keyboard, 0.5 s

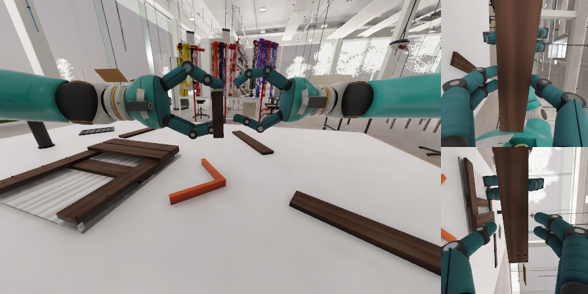R 42 26 320, -100 0 0, 0 -100 0, 55, tips 0 -35 145, 12 37 147, -12 37 146. L -7 25 269, 100 -1 0, -1 -100 -2, 40, tips 0 29 145, 12 -29 146, -12 -29 146. Base. Head 0 22. Camera 224, 0 37 93, 100 0 0

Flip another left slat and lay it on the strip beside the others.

R> d43 z14 thumb 0 -2 0 index 0 1 0 L> x15
